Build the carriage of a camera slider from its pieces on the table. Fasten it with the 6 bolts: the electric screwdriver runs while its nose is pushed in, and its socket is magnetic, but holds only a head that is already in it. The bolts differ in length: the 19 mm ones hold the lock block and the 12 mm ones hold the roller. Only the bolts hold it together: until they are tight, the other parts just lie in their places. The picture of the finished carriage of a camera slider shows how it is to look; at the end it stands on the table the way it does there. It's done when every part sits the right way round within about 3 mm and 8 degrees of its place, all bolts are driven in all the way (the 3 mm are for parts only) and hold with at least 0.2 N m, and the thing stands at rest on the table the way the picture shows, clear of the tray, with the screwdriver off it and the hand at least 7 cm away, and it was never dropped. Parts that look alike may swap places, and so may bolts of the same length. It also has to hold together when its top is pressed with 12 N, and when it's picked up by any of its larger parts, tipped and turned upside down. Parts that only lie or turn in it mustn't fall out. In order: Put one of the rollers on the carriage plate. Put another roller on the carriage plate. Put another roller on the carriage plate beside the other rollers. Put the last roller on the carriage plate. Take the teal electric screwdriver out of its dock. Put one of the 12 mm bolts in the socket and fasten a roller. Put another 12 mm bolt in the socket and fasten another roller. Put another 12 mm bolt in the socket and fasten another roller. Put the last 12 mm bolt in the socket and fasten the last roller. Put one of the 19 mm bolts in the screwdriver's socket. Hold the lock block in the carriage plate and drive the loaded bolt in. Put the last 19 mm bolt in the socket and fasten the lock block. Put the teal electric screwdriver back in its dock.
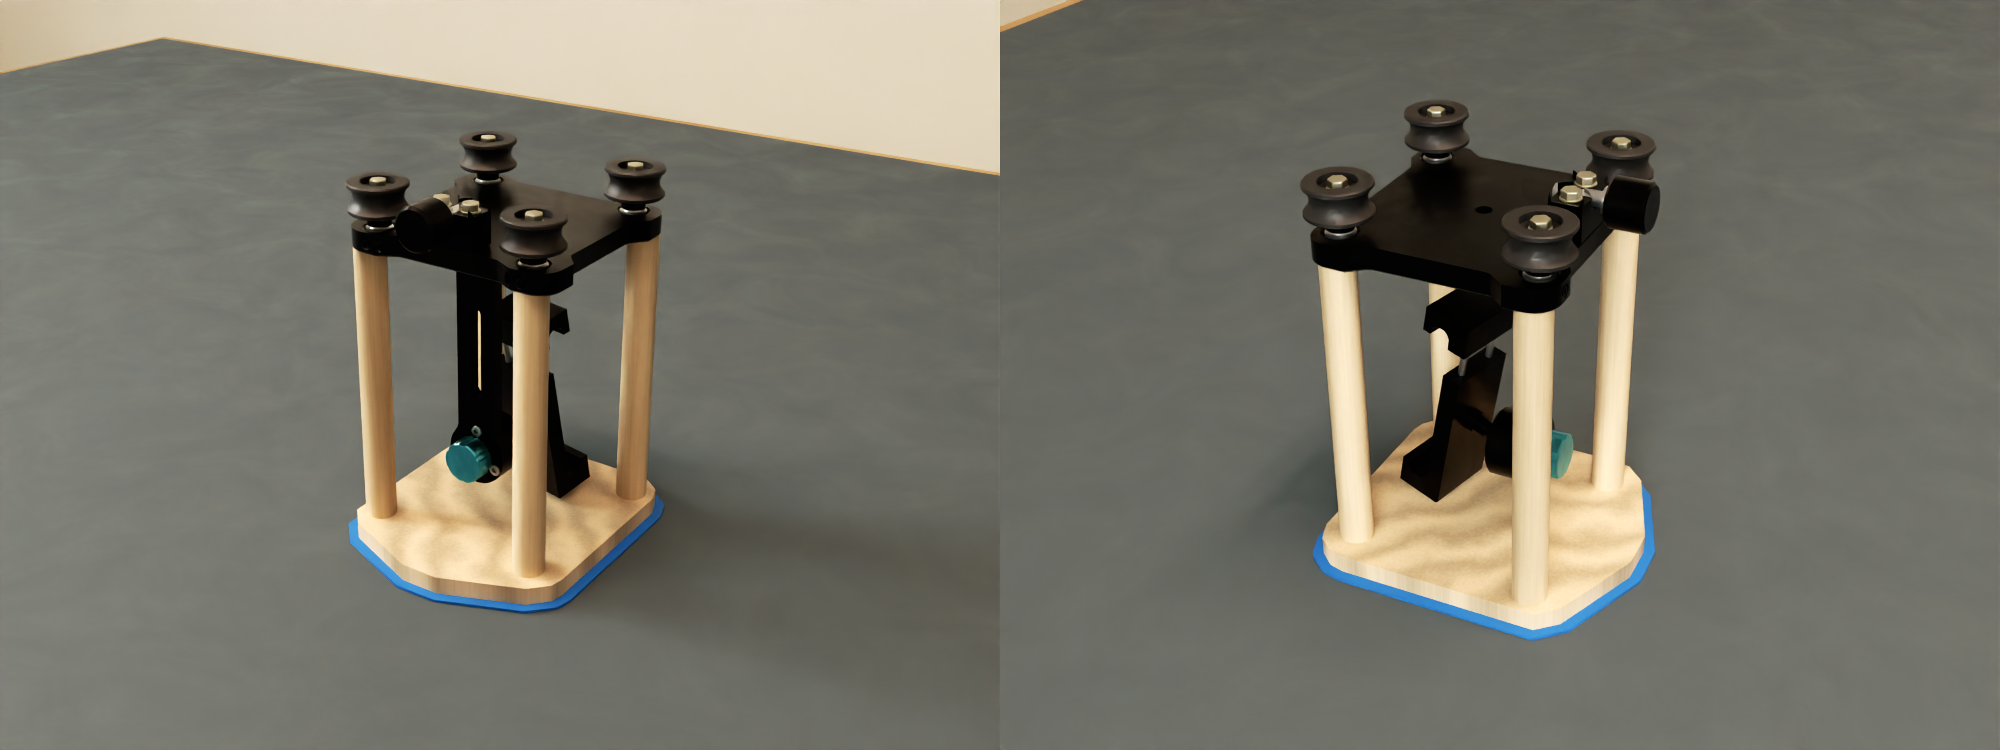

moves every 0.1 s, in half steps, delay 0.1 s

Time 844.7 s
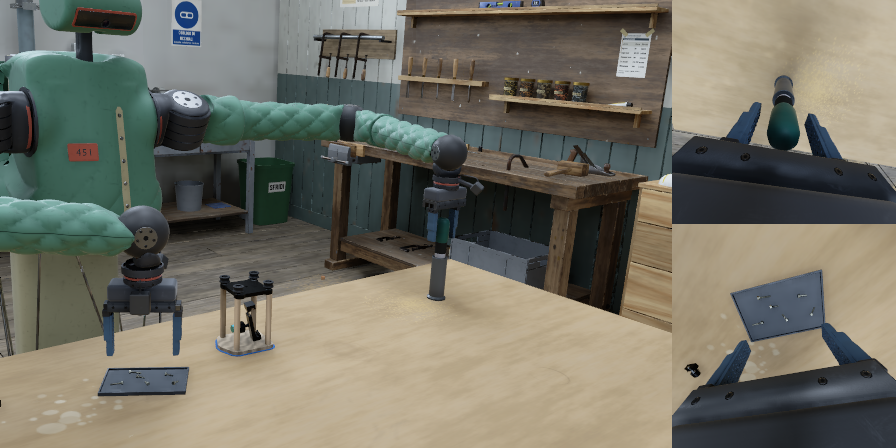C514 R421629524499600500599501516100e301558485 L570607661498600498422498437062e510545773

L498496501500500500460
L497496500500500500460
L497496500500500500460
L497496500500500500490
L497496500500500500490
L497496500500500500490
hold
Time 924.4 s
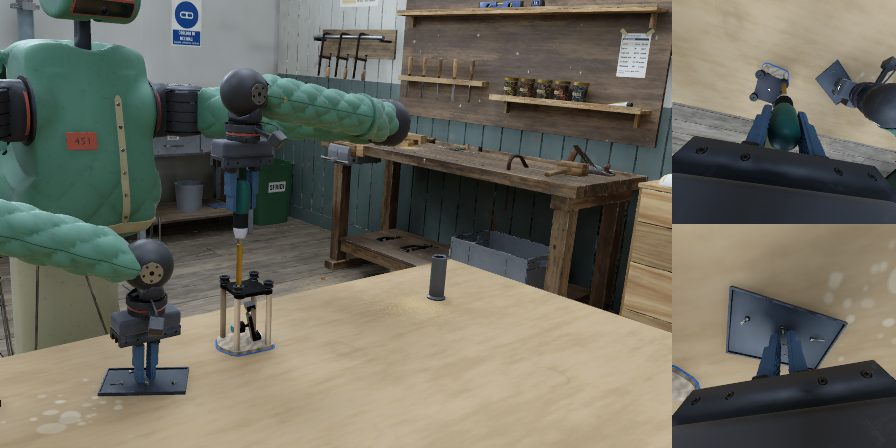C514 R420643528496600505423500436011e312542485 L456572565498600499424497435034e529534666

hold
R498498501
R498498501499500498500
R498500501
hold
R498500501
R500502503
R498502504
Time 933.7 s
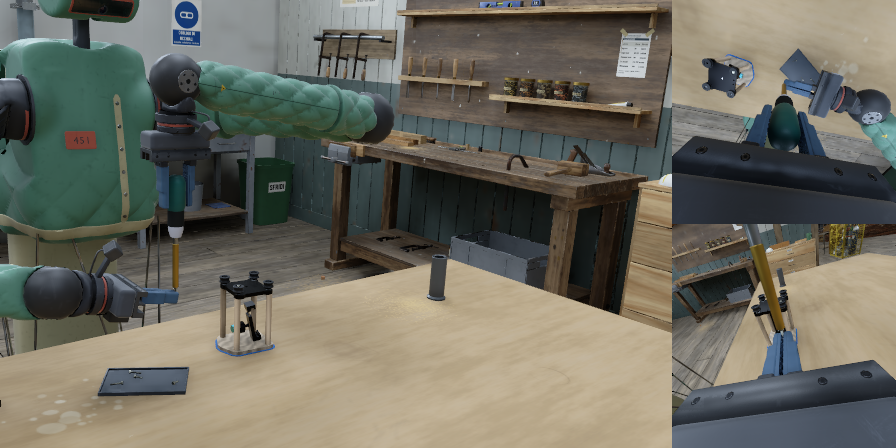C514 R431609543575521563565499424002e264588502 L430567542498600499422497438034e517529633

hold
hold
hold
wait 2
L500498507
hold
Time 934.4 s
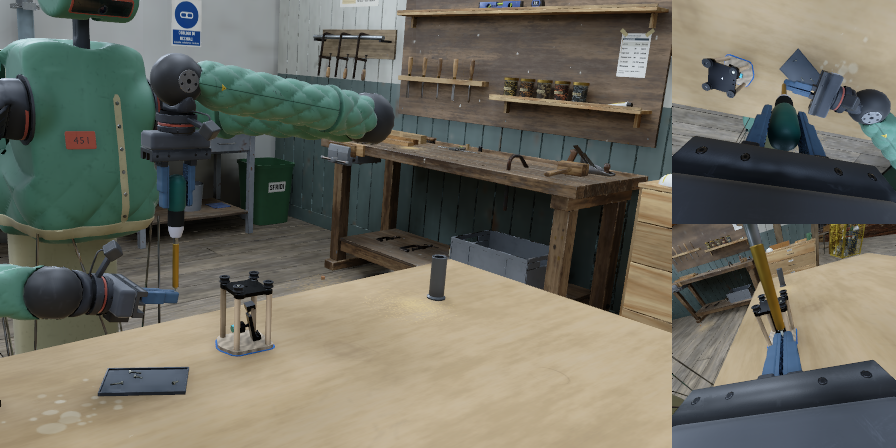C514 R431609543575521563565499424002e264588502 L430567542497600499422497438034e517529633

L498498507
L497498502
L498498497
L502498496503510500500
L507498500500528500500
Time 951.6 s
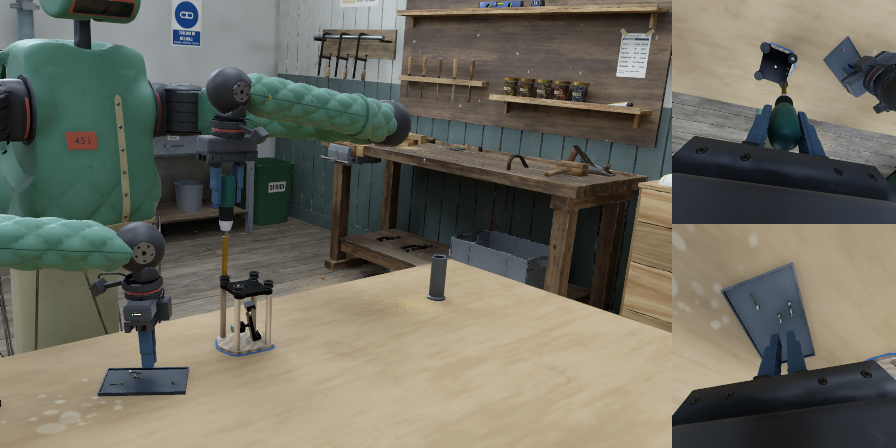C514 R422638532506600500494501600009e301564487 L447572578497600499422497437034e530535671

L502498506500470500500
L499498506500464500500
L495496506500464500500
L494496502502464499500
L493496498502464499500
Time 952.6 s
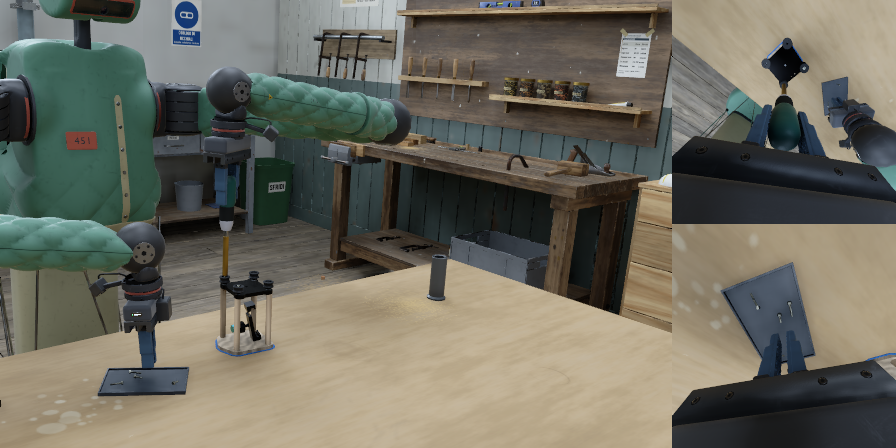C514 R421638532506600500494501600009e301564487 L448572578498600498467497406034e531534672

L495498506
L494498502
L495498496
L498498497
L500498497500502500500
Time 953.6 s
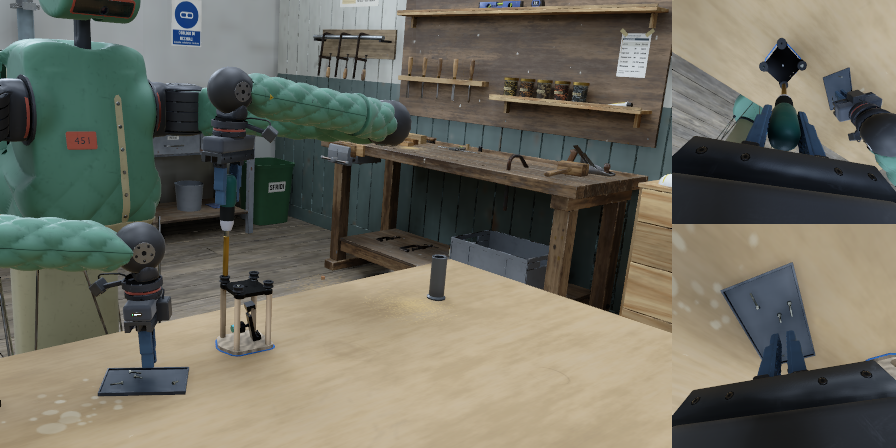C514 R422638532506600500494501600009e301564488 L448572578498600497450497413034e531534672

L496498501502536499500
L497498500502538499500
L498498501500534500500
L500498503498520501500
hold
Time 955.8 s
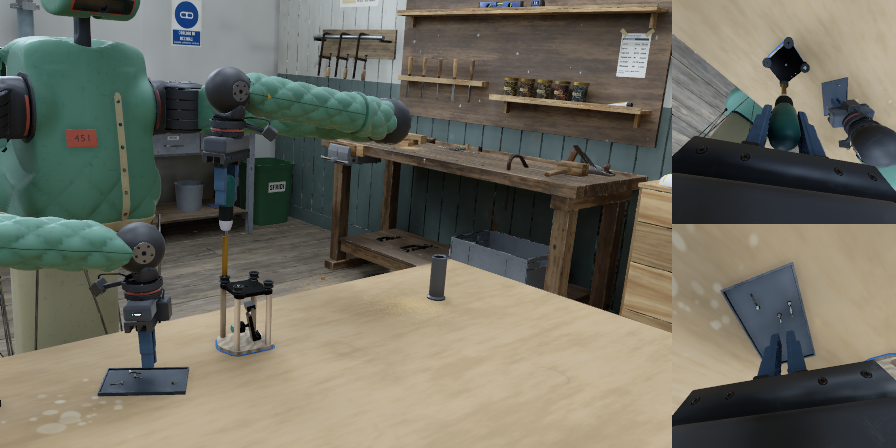C514 R422638532506600500494501600009e301563488 L447572578499600498467497406034e530533671

L505498504
L502498506
L499496506
L495496506
L495496504500510497500
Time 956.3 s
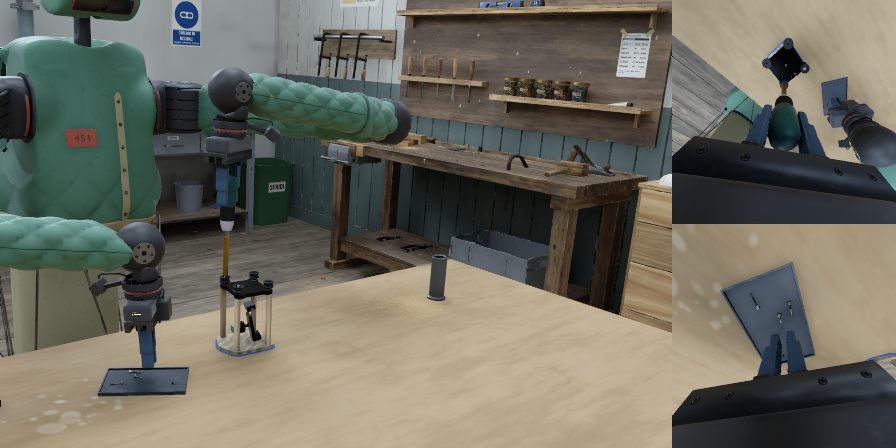C514 R422638532506600500494501600009e301563488 L448572578498600497467497406034e531534672

L494496499500526500500
L499496498500536500500
L502496499500538500500
L503496500500536500500
L501496504500536500500
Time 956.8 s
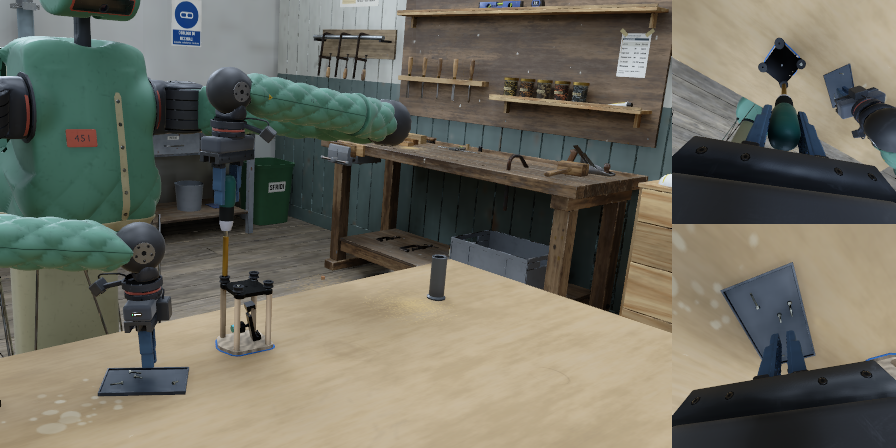C514 R422638532506600500494501600009e301563488 L447572578498600498446497416034e531535672

L500496503500536500500
L498496501499536498500
L497496502500524497500
hold
L498496501500502500500
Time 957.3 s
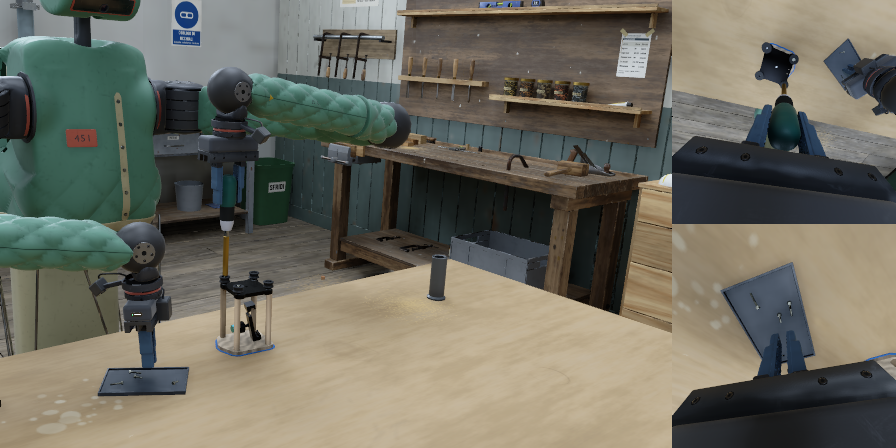C514 R422638532506600500494501600009e301563488 L447572578497600498423497437034e530536671

hold
hold
hold
hold
hold
L498498501
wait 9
L497498502500492500500
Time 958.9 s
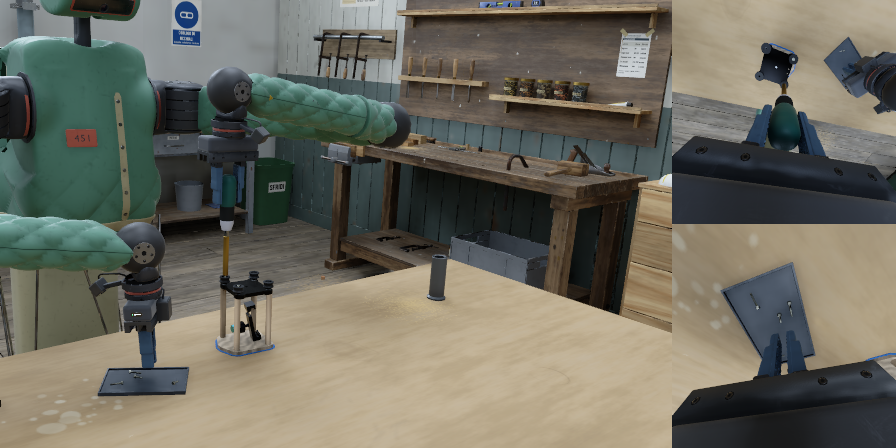C514 R422638532506600500494501600009e301563488 L447572578497600498422497437034e530536671

L492498503500478500500
L494496502500468500500
L498496497500464500500
L500496497501462502500
L506496501498464501500
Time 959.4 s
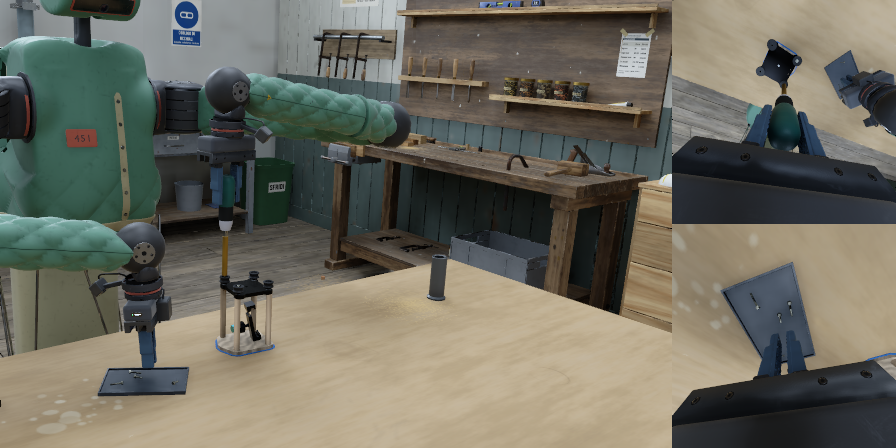C514 R422638532506600500494501600009e301563488 L447572578498600498437497422034e530535670

L506496505498464501500
L500496510497464500500
L495498511499470498500
L492498506
L493498500502496499500
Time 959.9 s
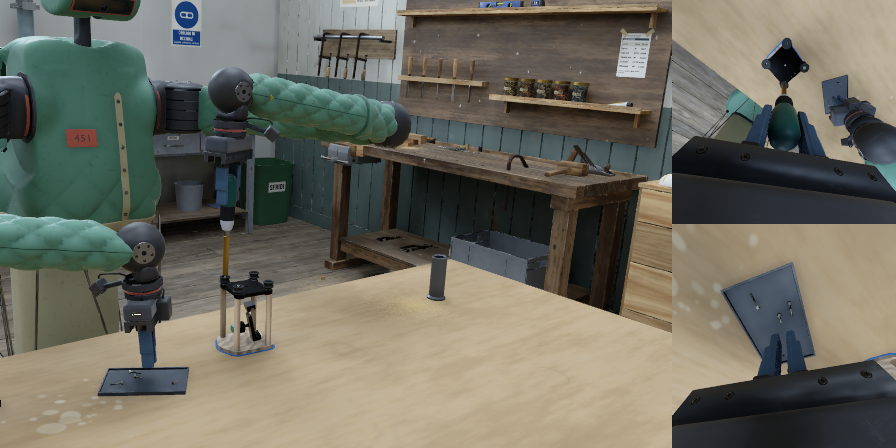C514 R422638532506600500494501600009e301563488 L448572578498600497465496406034e531535673

L495498496
L499498496
L504498499
L505496504
L502496506
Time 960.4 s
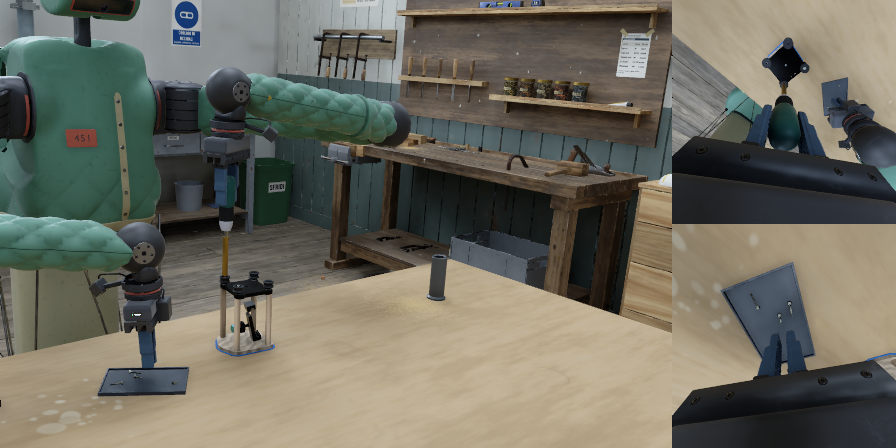C514 R422638532506600500494501600009e301563488 L447572578498600498467497406034e530535671

L499496506499506498500
L496498505500522497500
L494498502502534499500e498500491
L496496498502538499500
L499496498502536499500
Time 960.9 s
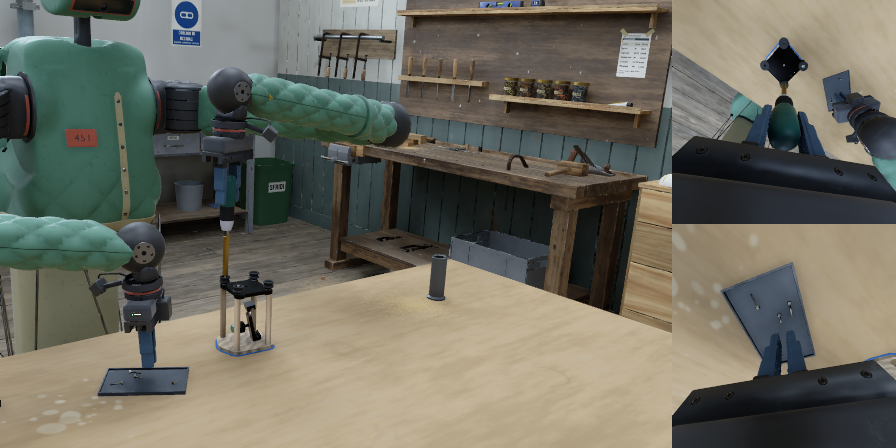C514 R422638532506600500494501600009e301563488 L447572578498600497454496411034e531535672

L500498500500536500500
L501498502500536500500
L500498503500536500500
L500498503500530500500
hold
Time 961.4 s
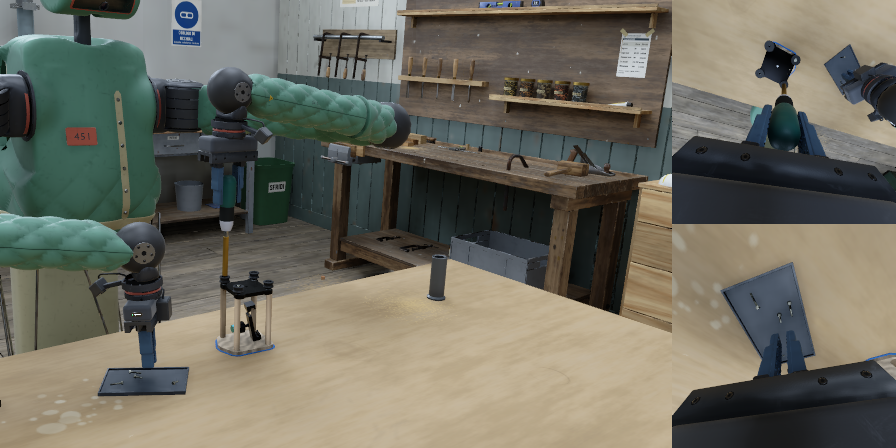C514 R422638532506600500494501600009e301563488 L447572578497600498427497432034e530536671

hold
hold
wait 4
L497502502
L497504502
L497504502
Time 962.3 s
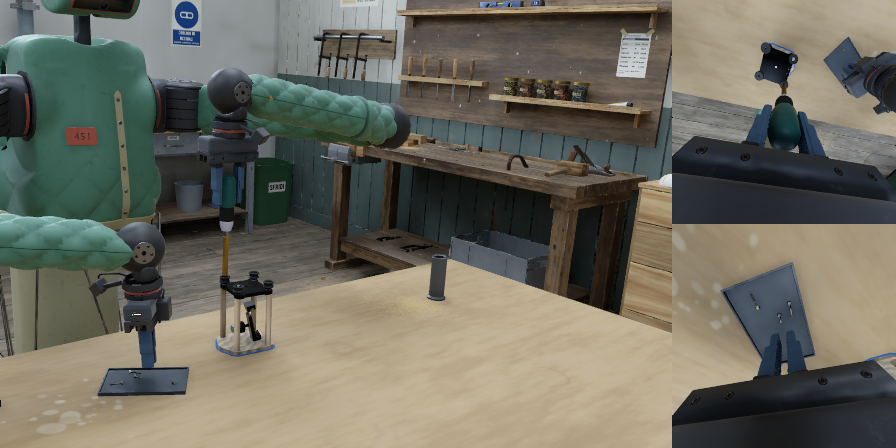C514 R422638532506600500494501600009e301563488 L447572578497600498422497437034e530536671

L498504501
L498506501
L498508501
hold
hold
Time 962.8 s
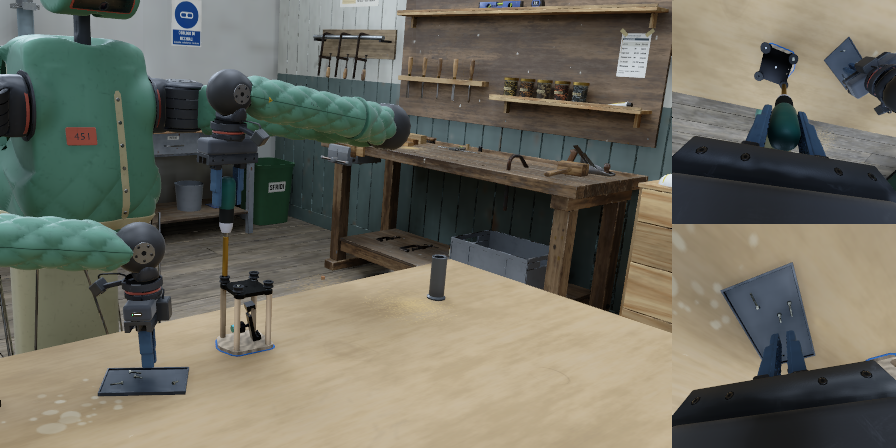C514 R422638532506600500494501600009e301563488 L447573578497600499422497437034e530537671

hold
hold
hold
hold
L498504504
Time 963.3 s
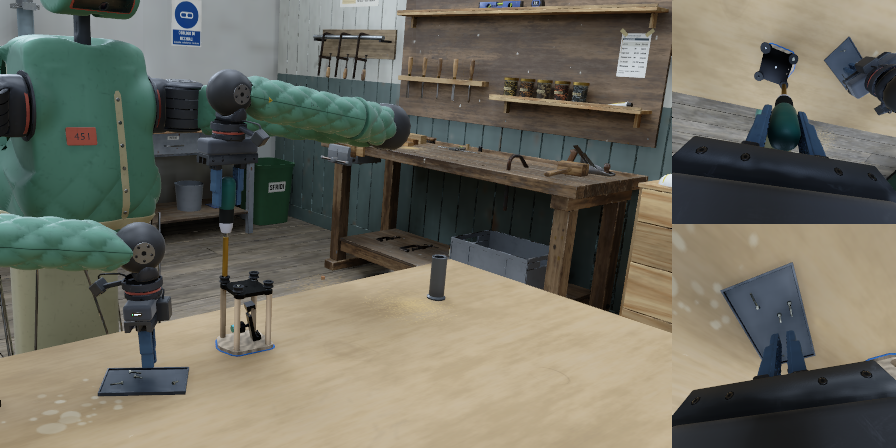C514 R422638532506600500494501600009e301563488 L447573578497600499422497437034e530537671

hold
hold
L500506503
hold
hold
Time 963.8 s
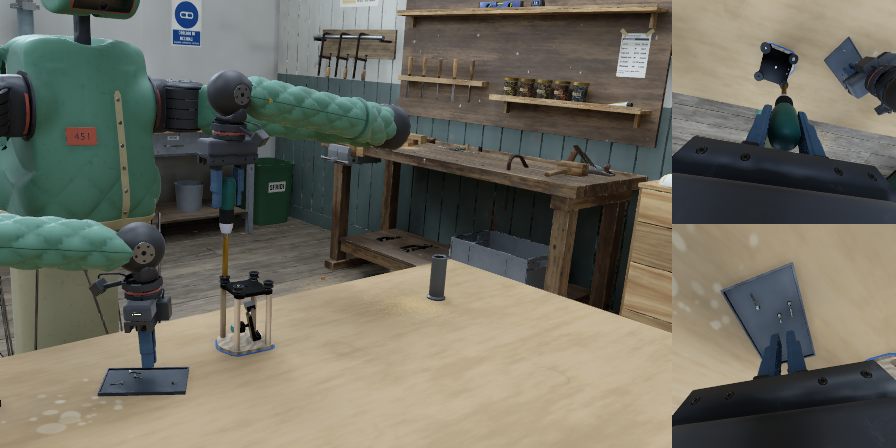C514 R421638532506600500494501600009e301563488 L447573578497600498422497437034e530537671

L497504502
hold
L497506502
hold
hold
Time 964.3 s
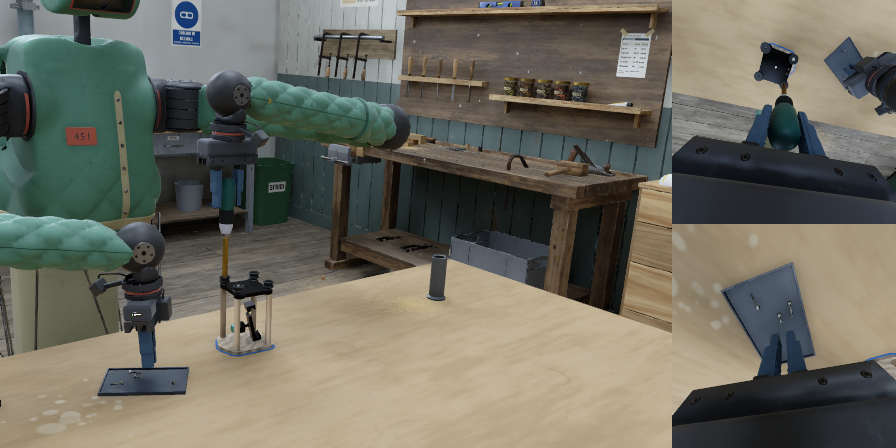C514 R422638532506600500494501600009e301563488 L447573578497600498422497437034e530537671

L498504501
hold
hold
hold
L498506501
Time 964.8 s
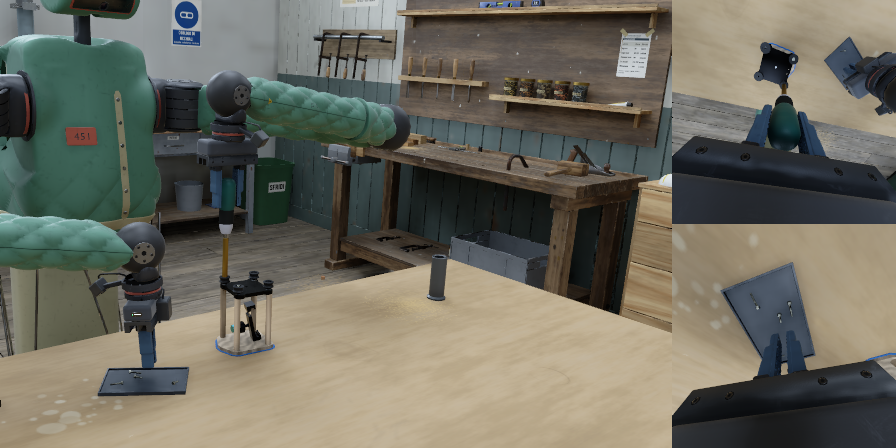C514 R422638532506600500494501600009e301563488 L447573578497600499422497437034e530537671

hold
hold
hold
hold
hold
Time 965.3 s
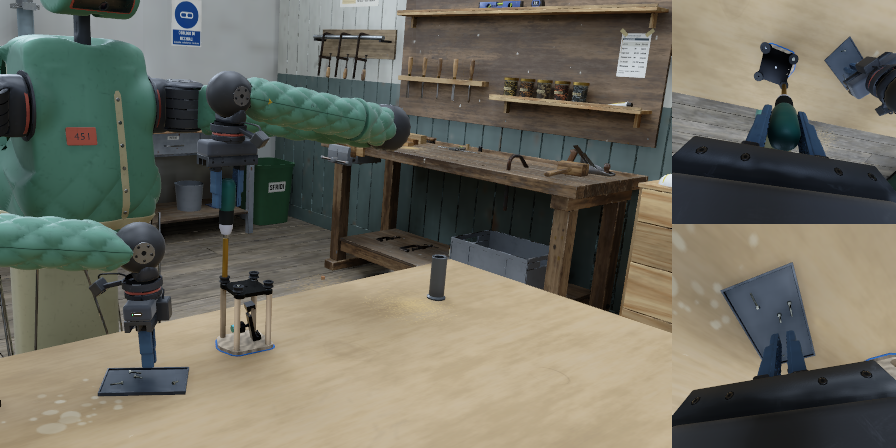C514 R422638532506600500494501600009e301563488 L447574578497600499422497437034e530537671

hold
hold
hold
hold
hold
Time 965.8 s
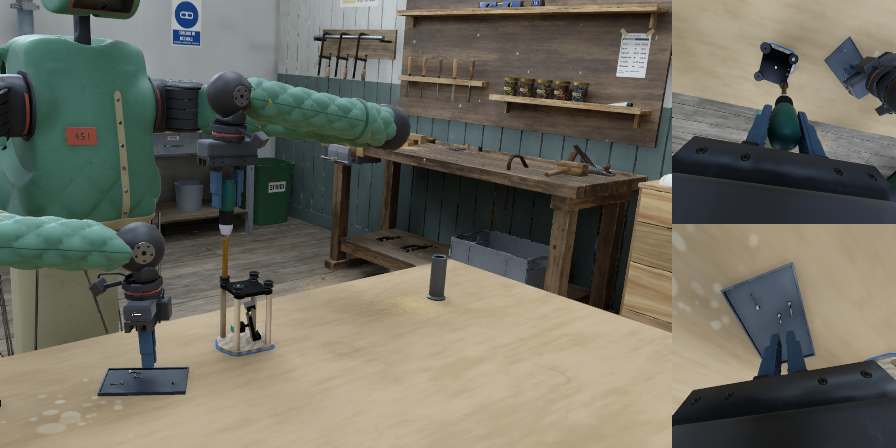C514 R422638532506600500494501600009e301563488 L447574578497600499422497437034e530537671

hold
hold
hold
hold
L498506501
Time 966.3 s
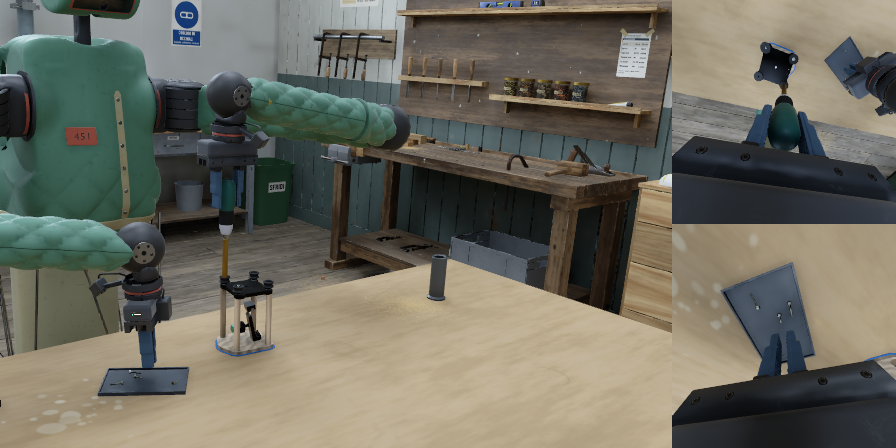C514 R422638532506600500494501600009e301563488 L447574578497600499423497436034e530537671

hold
hold
hold
hold
hold
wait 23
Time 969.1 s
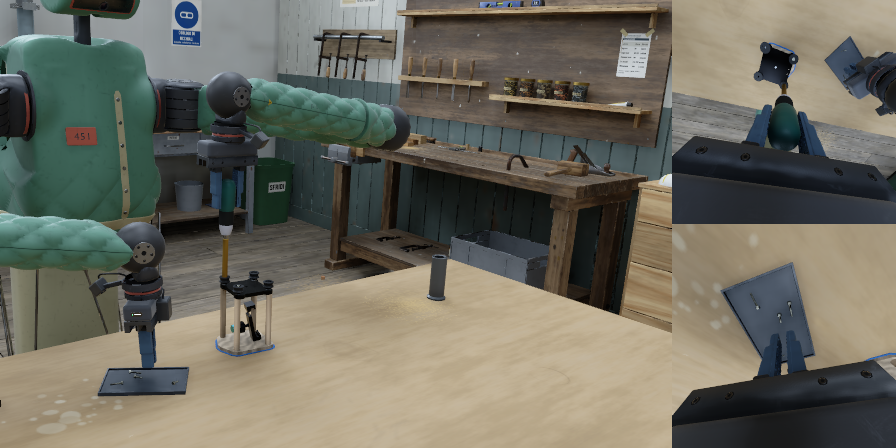C514 R422638532506600500494501600009e301563488 L447574578497600499422497437034e530537671

hold
hold
hold
hold
hold
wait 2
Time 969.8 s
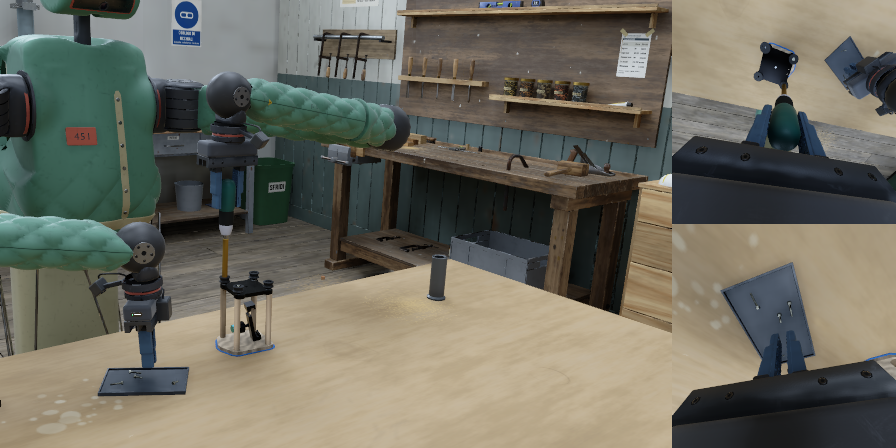C514 R422638532506600500494501600009e301563488 L447574578497600499422497437034e530537671

hold
hold
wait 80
R498498501
R497502502500502500500 L498502504
R494506502500506500500 L498498504500498500500
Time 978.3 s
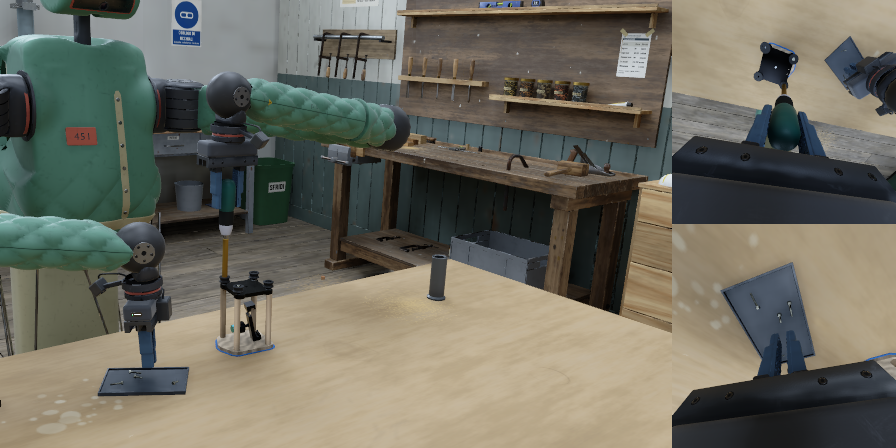C514 R421638532506600500494501600009e301563488 L447574578497600499422497437034e530537671

R492510499500510500500 L498494504500496500500
R489514498500510500500 L500492503500496500500
R489514498500510500500 L500490503500496500500
R490512500500512500500 L500488503
R491508502 L497486502
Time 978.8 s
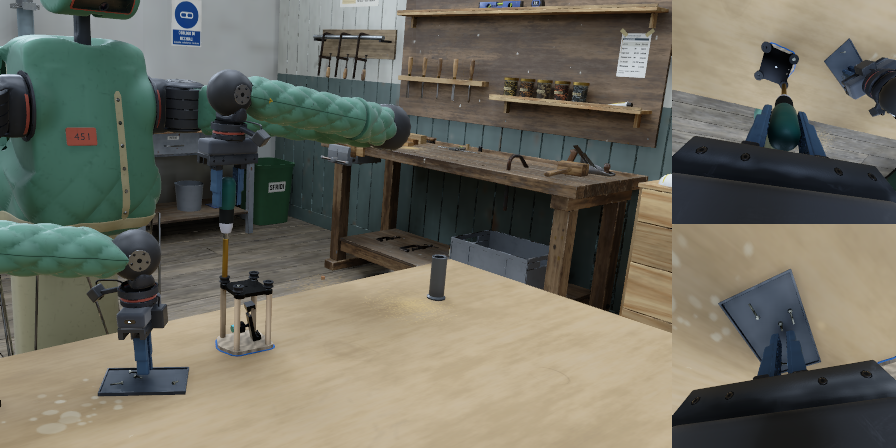C514 R419642531506600499501501600009e299565488 L447573578497600498424497435034e530537671

R494504502499504498500 L497490502
hold
R500500503500502500500
hold
hold
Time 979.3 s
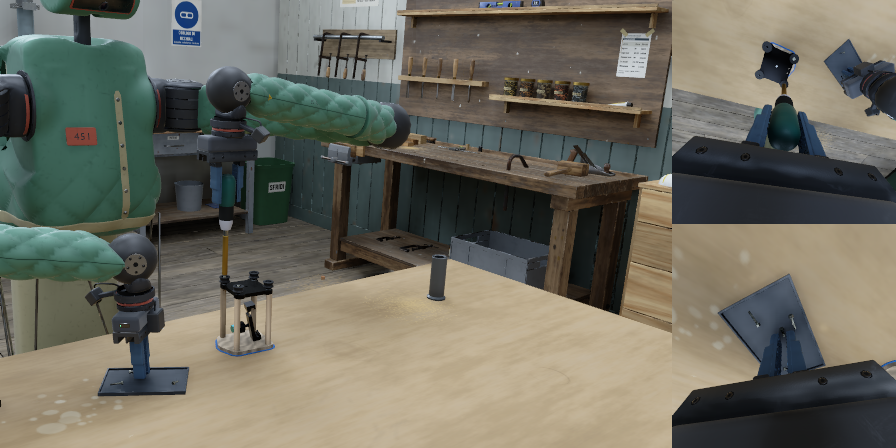C514 R418643531506600499506501600009e298566489 L447572578497600498424497435034e530536671

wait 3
R500498500
R500500500500498500500
R500502500
R498502501
R498502501
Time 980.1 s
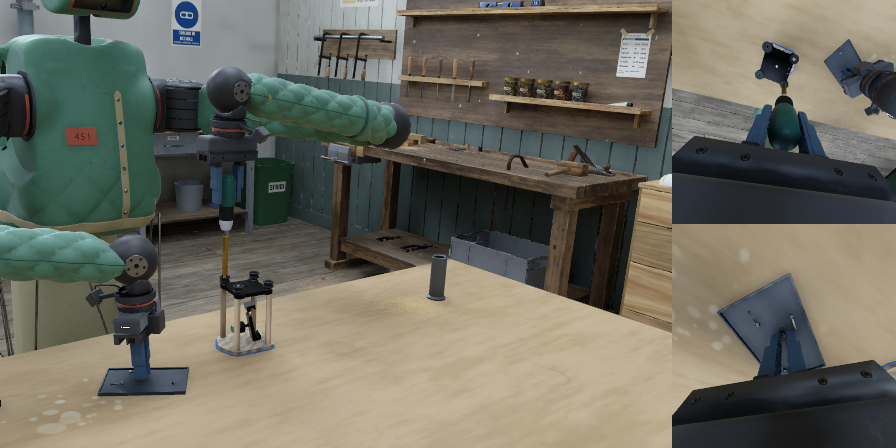C514 R419644531506600499505501600009e298566489 L447572578497600498424497435034e530536671

R498502501
R498502501
R498502501
R498498501
hold
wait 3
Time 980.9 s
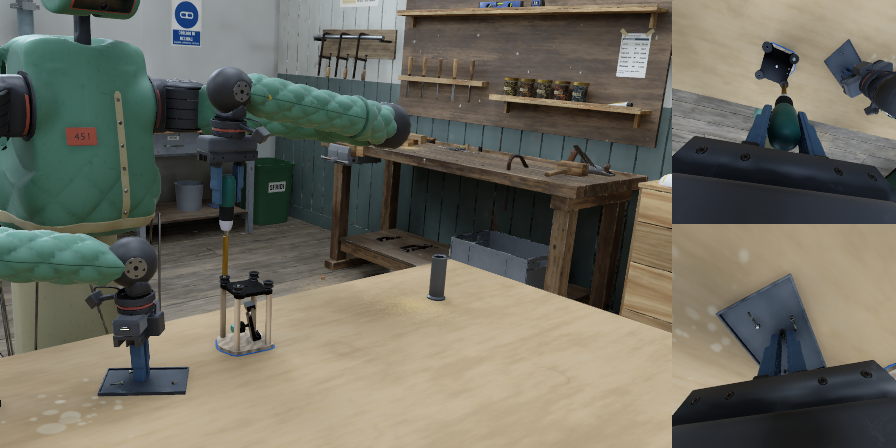C514 R418644531506600499505501600009e298566489 L447572578497600498424497435034e530536671

hold
R501498502500500500491
hold
hold
R498498501
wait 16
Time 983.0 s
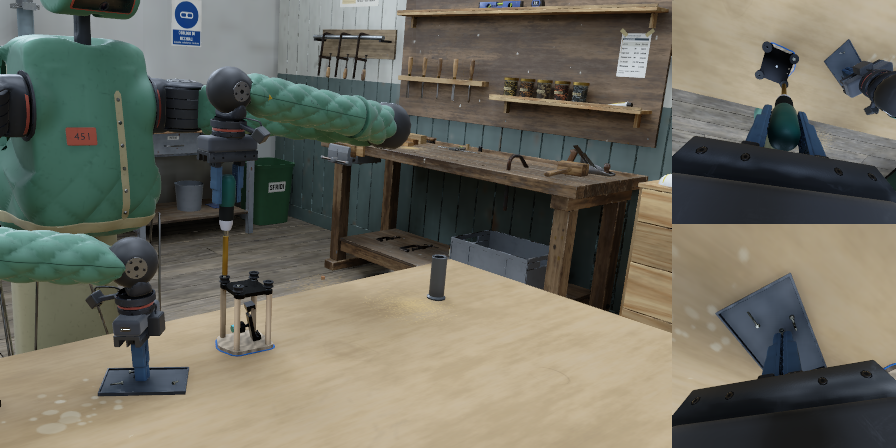C514 R419644531506600499505500600002e298567489 L447572578497600498424497435034e530536671

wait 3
R498496501
R500492503
R500486503
R500482503
R501476504502504499500
R501470504505512496500
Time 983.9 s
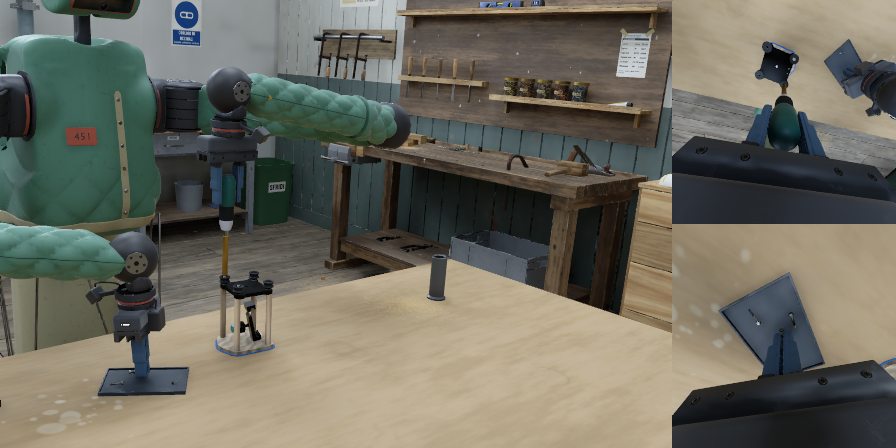C514 R419642531506600499506500600002e298566489 L447572578497600498424497435034e530536671

R504468505511524492500
R509468508519540486500
R508470511529552481500
R508468511535560480500
R509468513541564482500
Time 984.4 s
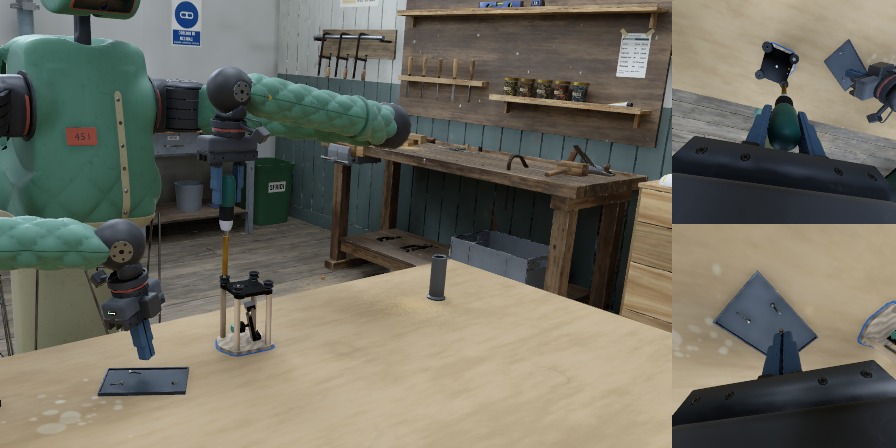C514 R421634533520597512538481590002e291567489 L447572578497600498424497435034e530536671

R512468513545564484500 L500494503
R513470515551562488500 L500492503
R513470515553558491500e462522513 L498488501
R514468512555556494500 L496484495
R514466512558554497500 L493480483
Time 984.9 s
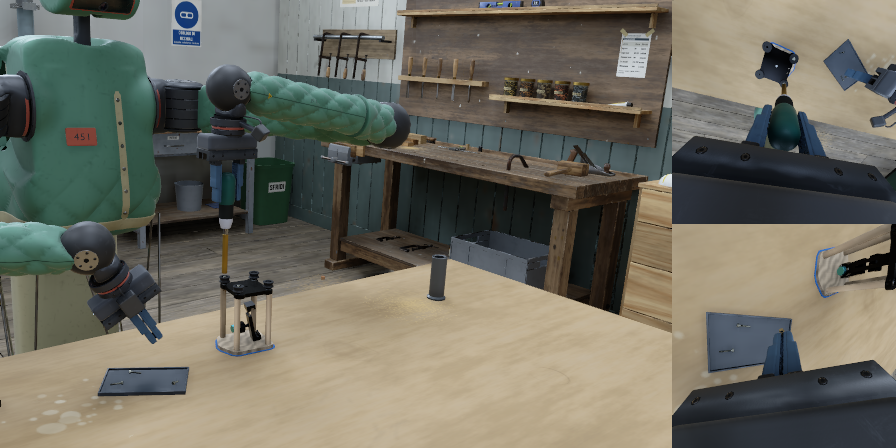C514 R424626536544583535574445538002e277573493 L447570578497600498424497435034e530536671

R513466511560552498500 L482478466
R512468513563548501500 L471476447500502500500
R512468513565544504500 L462476428
R512468513569540506500 L457476415500504500500
R513468515572536507500e489532518 L455478412
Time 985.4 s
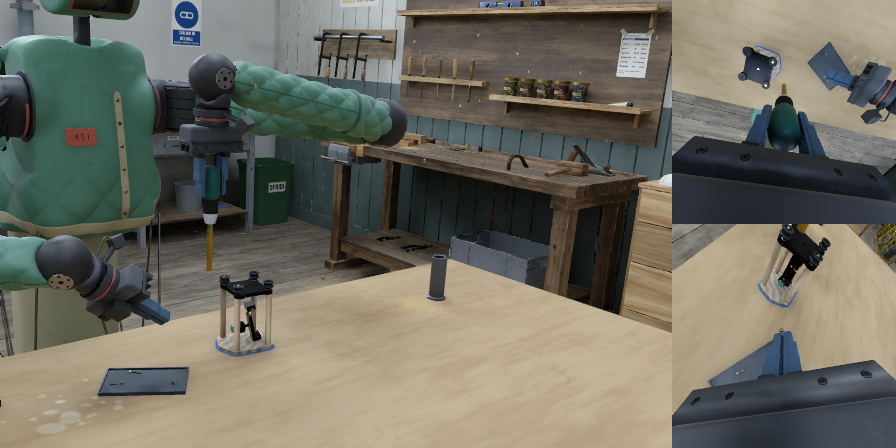C514 R428617539563558552577445468002e268579497 L440565564497600499424497436034e527533656

R513468515573532508500 L456478413497502500500
R512468516569526509500 L466484426497502500500
R511474515562520509500 L478494449
R510478510549514509500 L489500471
R507484510535508507500 L495506489
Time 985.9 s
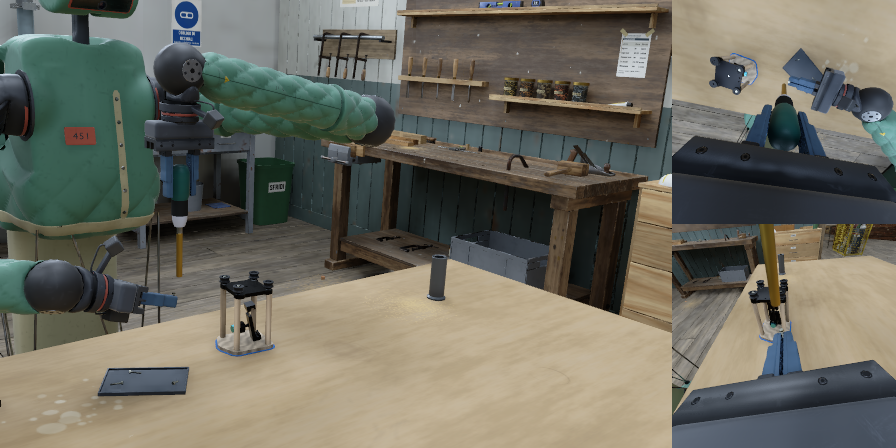C514 R431610542574527562567488426002e264587502 L431562544497600499422497437034e518531635

R503490508520504503500 L499508498
L500504503
L500500503
hold
hold
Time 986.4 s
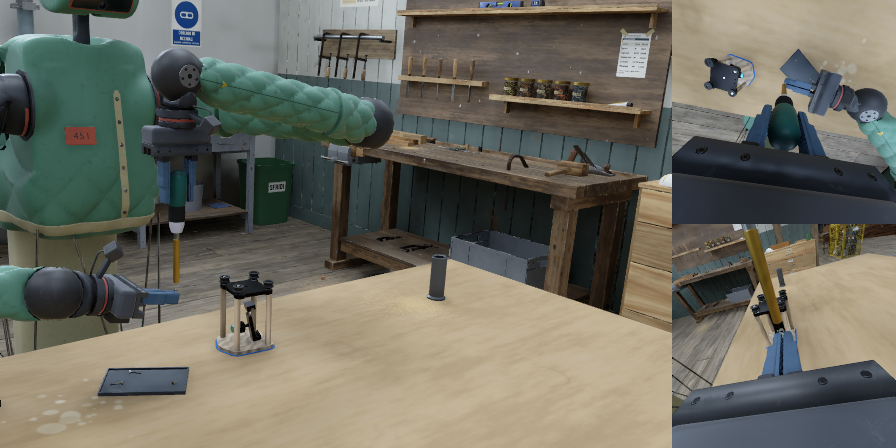C514 R431609543575521563565498424002e264591504 L430565543497600499422497437034e517532633

hold
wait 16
L500500503
L498504501
L498504501
R501496502 L498504501
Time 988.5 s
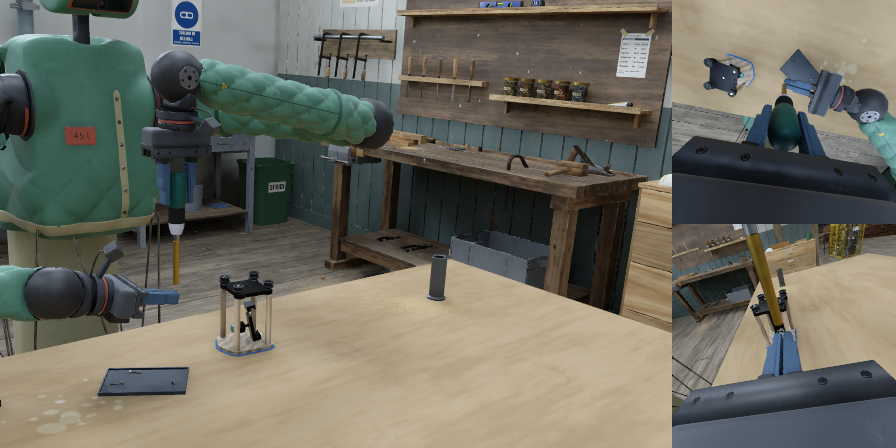C514 R431609543575521563565498424002e264591504 L430566542497600499422497437034e517532633

L500502503
L501502504
L501500504e499502498
L501500504
hold
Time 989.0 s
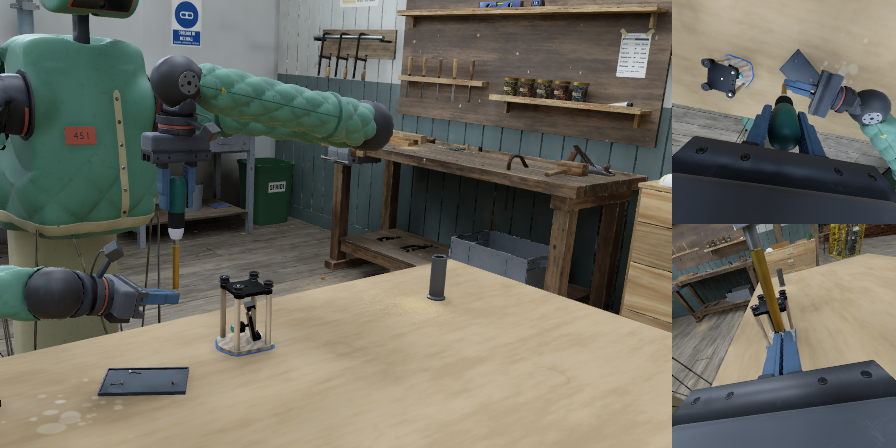C514 R431609543575521563565498424002e264590504 L430567542497600499422497437034e517533633

L501502504
L501500502
R500496503 L500496503
hold
hold
